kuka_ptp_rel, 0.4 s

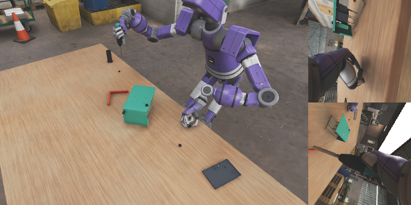R joints 57 60 13 106 94 -65 -97, 567 -362 355, 94 -6 -34, 6 100 0, 0, tips 65 96 78, 21 36 85, 5 31 77, -12 23 56. L joints 49 59 -53 131 -2 -72 26, 456 245 8, 33 52 -79, -86 52 -2, 3, tips 18 -33 106, 18 -59 108, 6 -45 63, -10 -43 56. Torso joints 362. Base. Camera 1072 741 845, -46 -61 -65, -80 60 0

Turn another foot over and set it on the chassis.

R: PTP_REL {A1 -0.26, A2 -0.11, A3 0.07, A4 0.01, A5 -0.06, A6 0.06, A7 -0.12}
L: PTP_REL {A1 1.86, A2 6.14, A3 4.04, A4 -2.69, A5 20.81, A6 12.46, A7 1.66}
L: GRIP(0.0)
SET_torso({t1 1.2})
